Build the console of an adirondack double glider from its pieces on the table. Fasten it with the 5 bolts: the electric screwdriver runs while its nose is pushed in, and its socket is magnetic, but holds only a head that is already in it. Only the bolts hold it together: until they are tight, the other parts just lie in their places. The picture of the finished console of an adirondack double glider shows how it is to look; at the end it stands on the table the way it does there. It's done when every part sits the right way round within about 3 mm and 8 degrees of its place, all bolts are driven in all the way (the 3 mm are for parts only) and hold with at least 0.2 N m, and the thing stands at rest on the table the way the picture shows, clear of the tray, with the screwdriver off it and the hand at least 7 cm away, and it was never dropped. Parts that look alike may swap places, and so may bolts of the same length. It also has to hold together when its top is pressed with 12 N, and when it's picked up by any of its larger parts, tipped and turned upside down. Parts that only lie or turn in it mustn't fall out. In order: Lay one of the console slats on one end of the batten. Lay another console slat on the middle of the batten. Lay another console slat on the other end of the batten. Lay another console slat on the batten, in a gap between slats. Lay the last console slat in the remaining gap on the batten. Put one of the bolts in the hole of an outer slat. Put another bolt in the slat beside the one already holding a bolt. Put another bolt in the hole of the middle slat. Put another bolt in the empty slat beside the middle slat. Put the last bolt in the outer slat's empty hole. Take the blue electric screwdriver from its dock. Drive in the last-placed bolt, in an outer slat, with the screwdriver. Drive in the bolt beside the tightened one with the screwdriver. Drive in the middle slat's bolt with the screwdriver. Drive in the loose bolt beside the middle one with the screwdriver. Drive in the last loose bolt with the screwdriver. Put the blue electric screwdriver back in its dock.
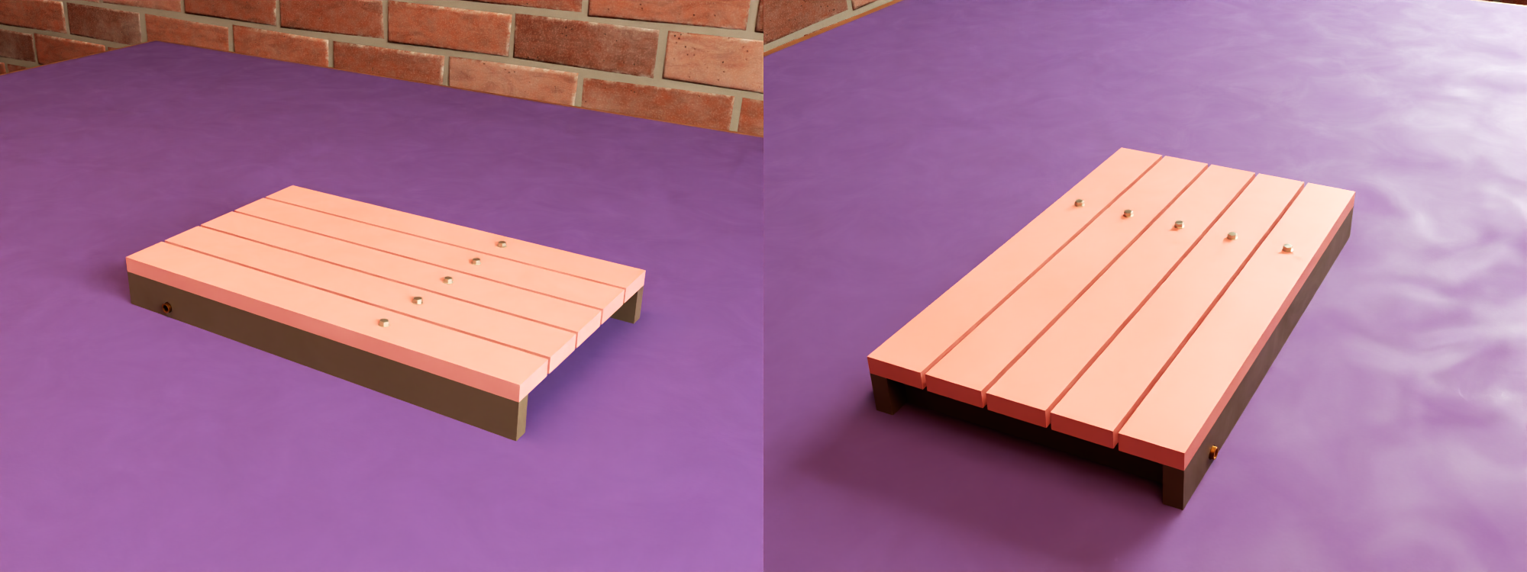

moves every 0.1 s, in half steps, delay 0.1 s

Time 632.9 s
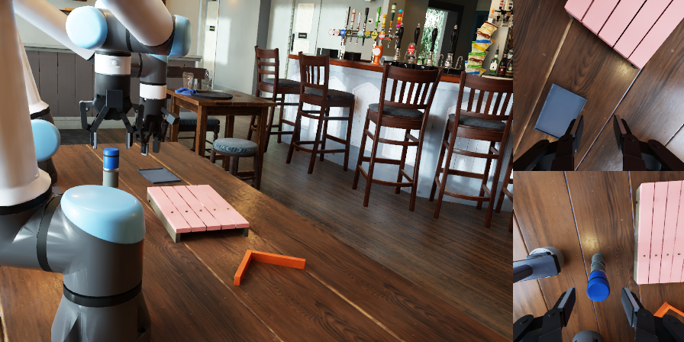C515 R427566515500600501593500537064 L430591607500600500451500413043

R499480502
R500490500
R500496500
hold
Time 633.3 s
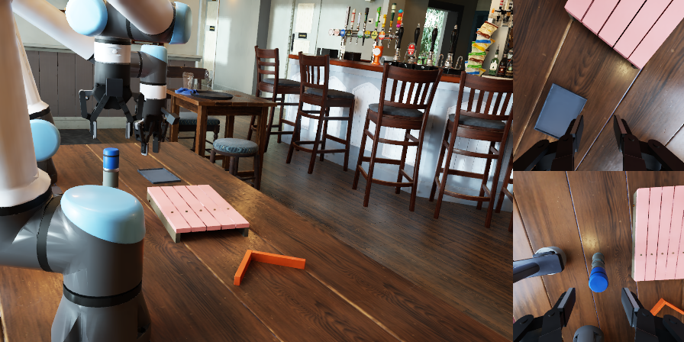C515 R427561516500600501593500537064 L430591607500600500451500413043

hold
hold
hold
hold
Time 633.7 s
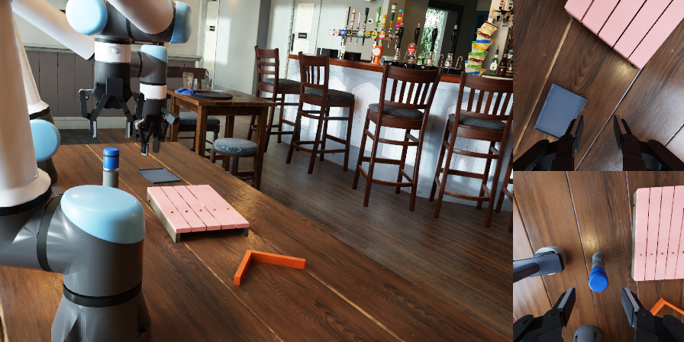C515 R427561516500600500593500537064 L430591607500600500451500413043

hold
hold
hold
hold
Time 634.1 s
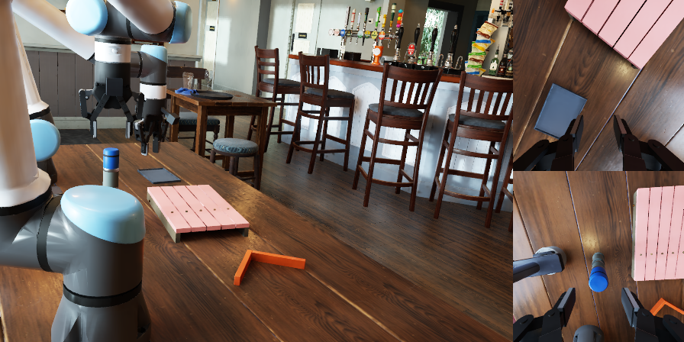C515 R427561516500600500593500537064 L430591607500600500451500413043

done
